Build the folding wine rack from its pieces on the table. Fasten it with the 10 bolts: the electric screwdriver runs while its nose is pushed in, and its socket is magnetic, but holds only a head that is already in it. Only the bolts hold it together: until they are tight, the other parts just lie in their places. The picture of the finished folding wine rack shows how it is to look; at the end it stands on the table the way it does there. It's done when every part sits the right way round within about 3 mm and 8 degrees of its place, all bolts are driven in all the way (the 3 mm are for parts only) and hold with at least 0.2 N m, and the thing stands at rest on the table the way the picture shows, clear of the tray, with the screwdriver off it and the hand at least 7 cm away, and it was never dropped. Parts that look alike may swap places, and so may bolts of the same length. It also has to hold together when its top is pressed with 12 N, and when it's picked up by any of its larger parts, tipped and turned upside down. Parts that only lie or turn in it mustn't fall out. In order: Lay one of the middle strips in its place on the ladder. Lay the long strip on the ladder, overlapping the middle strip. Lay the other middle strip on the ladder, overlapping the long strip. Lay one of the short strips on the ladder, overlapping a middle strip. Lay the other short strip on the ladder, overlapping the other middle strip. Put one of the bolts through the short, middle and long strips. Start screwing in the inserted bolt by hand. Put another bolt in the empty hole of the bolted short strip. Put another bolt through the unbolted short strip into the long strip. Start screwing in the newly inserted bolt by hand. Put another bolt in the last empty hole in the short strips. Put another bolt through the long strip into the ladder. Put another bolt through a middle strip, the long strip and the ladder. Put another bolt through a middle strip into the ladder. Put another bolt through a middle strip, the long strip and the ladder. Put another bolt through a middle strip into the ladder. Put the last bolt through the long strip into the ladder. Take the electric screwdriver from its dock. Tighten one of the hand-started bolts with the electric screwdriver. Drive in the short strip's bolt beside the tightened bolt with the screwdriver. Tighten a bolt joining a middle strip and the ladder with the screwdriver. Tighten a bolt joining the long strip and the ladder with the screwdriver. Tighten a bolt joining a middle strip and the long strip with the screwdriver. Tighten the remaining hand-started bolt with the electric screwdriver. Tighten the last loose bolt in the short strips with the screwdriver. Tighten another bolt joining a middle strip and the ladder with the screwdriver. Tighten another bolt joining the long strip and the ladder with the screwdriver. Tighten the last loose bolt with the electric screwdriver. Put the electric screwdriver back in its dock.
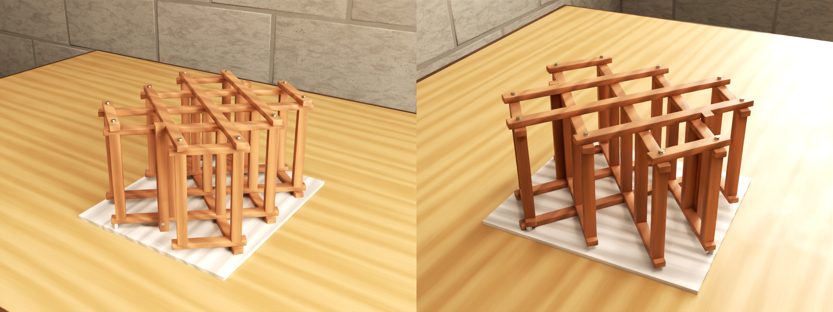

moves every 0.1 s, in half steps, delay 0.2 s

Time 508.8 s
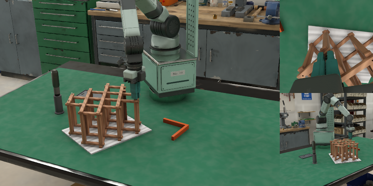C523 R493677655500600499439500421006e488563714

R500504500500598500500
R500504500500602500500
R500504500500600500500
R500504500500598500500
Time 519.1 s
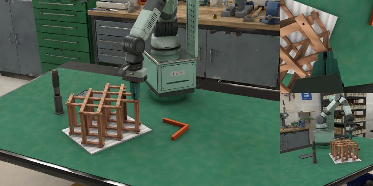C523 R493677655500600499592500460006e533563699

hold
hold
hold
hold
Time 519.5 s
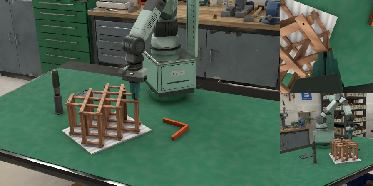C523 R493677655500600499592500460006e533563699

hold
hold
hold
hold
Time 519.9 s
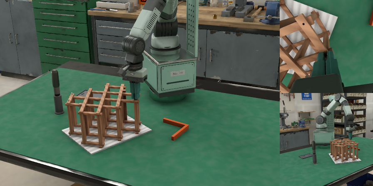C523 R493677655500600499592500460006e533563699

hold
R498498500500500500514
R498500500500500500508
hold
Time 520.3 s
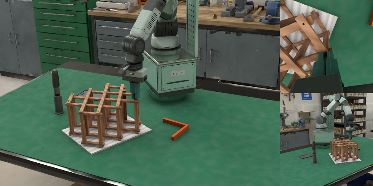C523 R493677655500600499592500460006e533563699

hold
hold
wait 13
R500500500500496500503
R500500500500460500500
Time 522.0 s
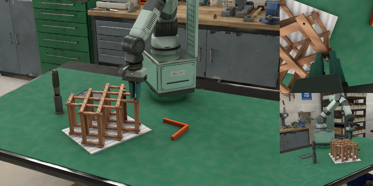C523 R493677655500600499592500460014e533563699

R500498500500418500500
R500498500500396500500
R500500500500390500500
R500500500500390500500
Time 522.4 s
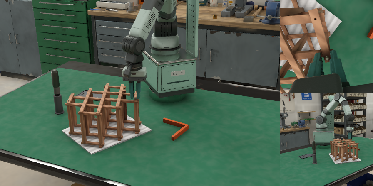C523 R493677655500600499600500497017e530562700

R500500500500390500500
R500500500500388500500
R500500500500390500500
R500500500500390500500
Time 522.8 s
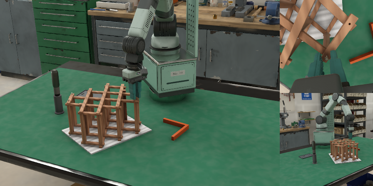C523 R493677655499600499565501576017e521559703

R500500500500388500500
R500500500500390498500
R500500500500390500500
R500500500500390500500
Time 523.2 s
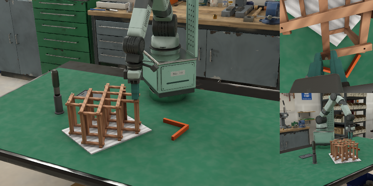C523 R493677655500600499490501600017e513558706

R500500500500394500500
R498500500500428500500
R500502500500470500500
hold
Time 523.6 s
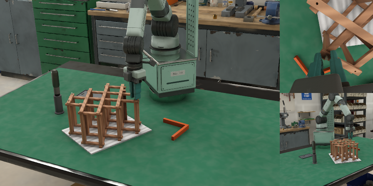C523 R493677655500600499432501573017e508558708

hold
hold
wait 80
R500496500
R500486500
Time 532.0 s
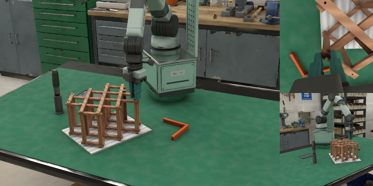C523 R493677655500600499428501569017e507558708

R498476502502504498500
R488472512503512495500
R476476524507522491503
R460482539508528488500
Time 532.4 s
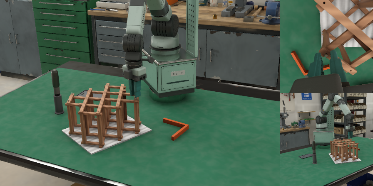C523 R492674655501600500429501570017e507557710

R450488549508532486505
R443492557509534484500
R441492559509534484500
R443494558507534485500
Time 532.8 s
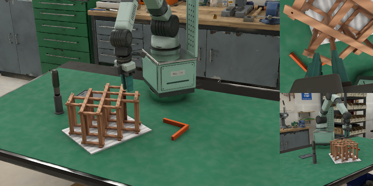C523 R484671664510599504445502584022e502555714

R445496560507534485500
R446498562507534483500
R448500564505534483503
R452502565503534483500
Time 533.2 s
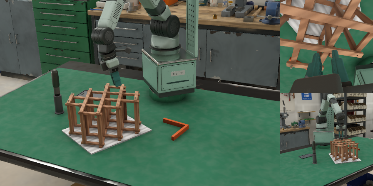C523 R472669676522597506468502595022e493556720

R458502564503534483500
R459504570503534483500
R460506572501534484500
R462508572499534482500
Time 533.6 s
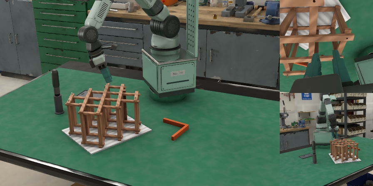C523 R461670692537593500496502600025e483557729

R462508572497534482500
R464508573497534484500
R466510575497534484500
R466510573495534483500
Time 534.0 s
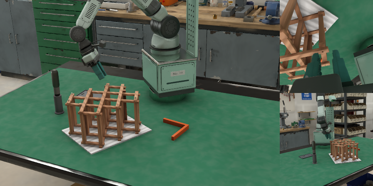C523 R453671707546588488521502598025e474559738

R466510575495534483500
R470512572493534485500
R474514573493534485500
R480516570491534485500
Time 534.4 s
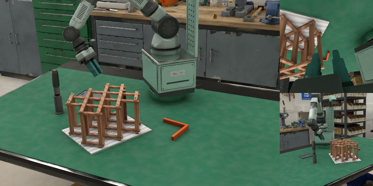C523 R446674722552581473545502589025e466563749

R484518572489534486500
R492518572490534488500
R497520576490534488500
R505520574488534488500
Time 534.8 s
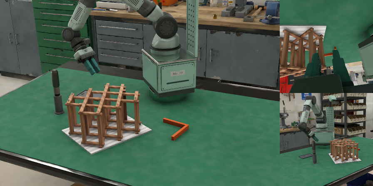C523 R442677735551574457563502578025e461567758

R510524571486534488500
R512532569486534488500
R511544565486534490500
R509562553486534490500
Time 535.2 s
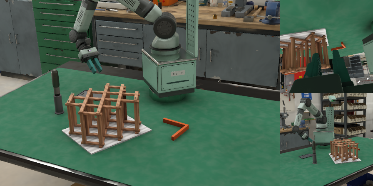C523 R444682751544565438580502560025e457572773

R505576542488532492500
R503588532489528494500
R501586518491522495500
R501586508491518495500
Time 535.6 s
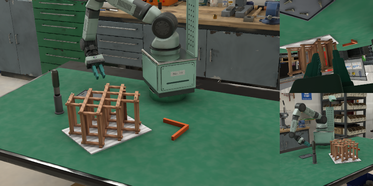C523 R445695761532556424592501539025e452585789

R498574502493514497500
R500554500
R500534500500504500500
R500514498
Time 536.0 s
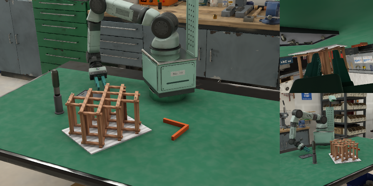C523 R445712763524550417596500528025e448602798

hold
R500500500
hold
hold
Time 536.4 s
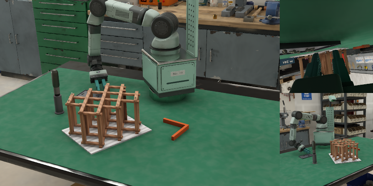C523 R445715763524550417596500527025e448606799

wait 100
R500494500
R500486500500498500500
R500480500500492500500
R502484500500484500500
R498490498500474500500
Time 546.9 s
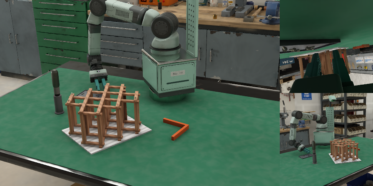C523 R445713763525551417596500528025e448604798

R493498497500466500500
R487502494500464500500
R485506493500464500500
R483508493500462500500
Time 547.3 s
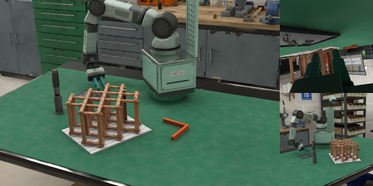C523 R445711763538551422590500544025e446605793

R481508493500462500500
R481508495500466500500
R483508495500470500500
R489508496500476500500
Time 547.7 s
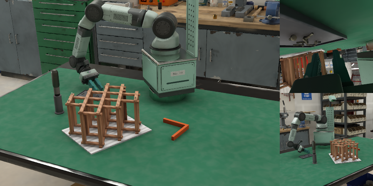C523 R441712761557551436575500566025e442610785

R494508499500486500500
R498506500500494500500
hold
hold
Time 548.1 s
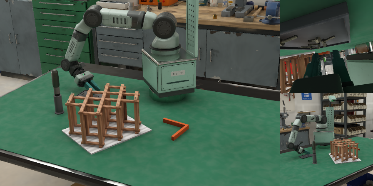C523 R438714761567551446562500578025e441615779

R500500500500500500500
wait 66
R500502500500500500488
R500506500
R500510502
R500512502
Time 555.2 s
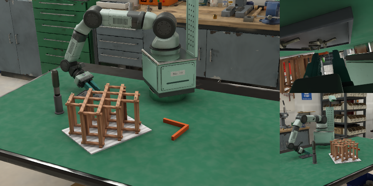C523 R438714761568551447562500579025e440616779

R500512502
R500510500
R500506500
R500504500
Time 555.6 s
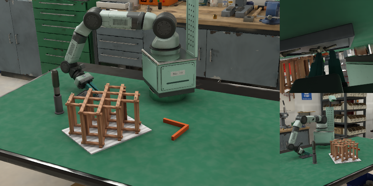C523 R438717761568551447562500579013e440619779

hold
R500500500500500500487
hold
hold
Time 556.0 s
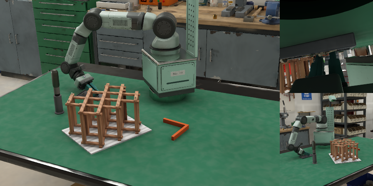C523 R438717761568551447562500579013e440619779

hold
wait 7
Re502500512
hold
hold
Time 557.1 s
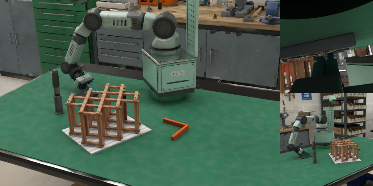C523 R438717761568551447562500579006e440619780

hold
hold
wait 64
Re502500512
Re505500528
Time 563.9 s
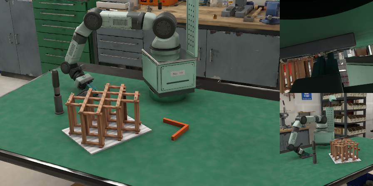C523 R438717761568551447562500579006e440619781

Re509502541
Re510504545
R500498500e511502541
R500490500
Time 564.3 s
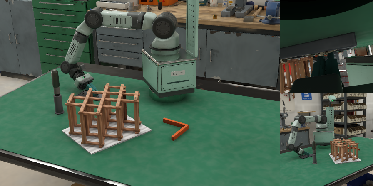C523 R438717761568551447562500579006e442619788

R500476500500500502500
R500452500503498506500
R498432500506496509500
R498414500510496512500
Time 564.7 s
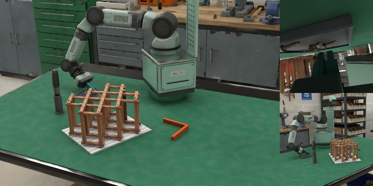C523 R438712761567552448561500579006e443613790

R499402494513494516500
R501400482514494520500
R500406467514492522500
R501420449514492524500e547396455
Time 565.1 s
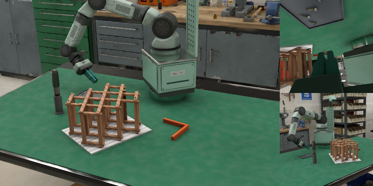C523 R438693759562564455558501581006e449589786

R502432427515490526500
R503452412515490526500
R508464403515492526500
R512472403513492528500
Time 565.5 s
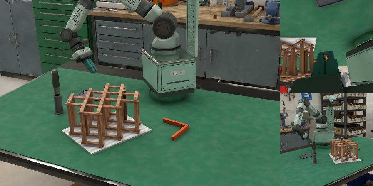C523 R439679745551579466553502585006e459570774

R518474404513492528500
R526476402513492528500
R532478405511492529500
R539480406511490529500
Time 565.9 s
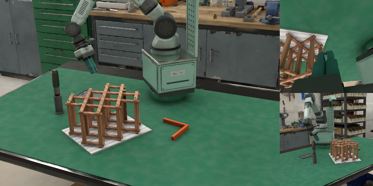C523 R443674725536590477547504588006e469558760

R542484414511490529500
R550484414509490531500
R557484417507492529500
R561486420507492529500
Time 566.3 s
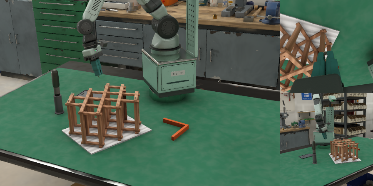C523 R450670708520597485541506591006e479552750

R568488421507490529500
R571490427507490529500
R576494432507490529500
R581496439505490532500
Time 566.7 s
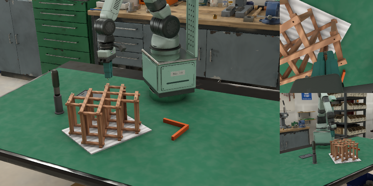C523 R465667690497600491532509594006e499545735

R583498449505490530500e580494460
R586500455505492530500e575500465
R588504456505492530500
R579508462503492528500
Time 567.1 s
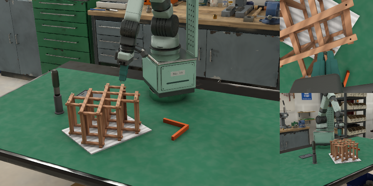C523 R483667679477597494523511597006e516544726

R562512469502492524500
R539518481
R515520493501498506500
R502514500
